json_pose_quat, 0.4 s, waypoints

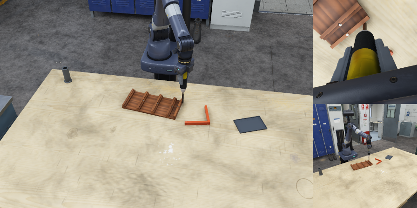R 462 212 173, 0 -1 -100, -87 49 0, 35. Base. Camera 1847 367 1256, -73 -16 -67, -20 98 -2
{"arm": {"position": [0.462, 0.212, 0.173], "rotation": [0.003, 0.504, -0.864, 0.002], "gripper": 0.035}, "base": [0.000, 0.000, 0.000]}

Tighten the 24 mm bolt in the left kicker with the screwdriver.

{"arm": {"position": [0.462, 0.213, 0.174], "rotation": [0.003, 0.503, -0.864, 0.002], "gripper": 0.000}}
